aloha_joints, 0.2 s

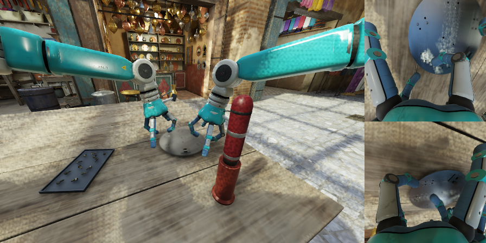R joints 81 22 -84 63 96 -63 -35, 533 -14 27, 0 25 -97, 1 97 25, 34, tips 0 -24 111, 96 0 108, 0 23 111, -91 0 113. L joints 72 36 -74 71 -89 69 -45, 549 131 30, 0 -26 -97, 0 -97 26, 34, tips 0 24 111, 96 0 108, 0 -24 111, -96 0 108. Torso joints 394. Base. Head 7 25. Camera 169 12 258, 90 11 -42, 13 -99 0
[1.264, 0.637, -1.285, 1.232, -1.549, 1.198, -0.785, 0.27, 0.000, 0.024, 0.111, 0.096, 0.000, 0.108, 0.000, -0.024, 0.111, -0.096, 0.000, 0.108, 1.418, 0.381, -1.460, 1.105, 1.667, -1.097, -0.611, 0.27, 0.000, -0.024, 0.111, 0.096, 0.000, 0.108, 0.000, 0.023, 0.111, -0.091, 0.000, 0.113, 0.394, 0.000, 0.000, 0.000, 0.127, 0.436]

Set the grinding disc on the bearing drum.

[1.245, 0.608, -1.290, 1.189, -1.557, 1.174, -0.810, 0.27, 0.000, 0.023, 0.111, 0.097, 0.000, 0.108, 0.000, -0.024, 0.112, -0.096, 0.000, 0.108, 1.394, 0.346, -1.463, 1.050, 1.656, -1.081, -0.636, 0.27, 0.000, -0.024, 0.111, 0.096, 0.000, 0.108, 0.000, 0.023, 0.111, -0.094, 0.000, 0.110, 0.394, 0.000, 0.000, 0.000, 0.126, 0.436]
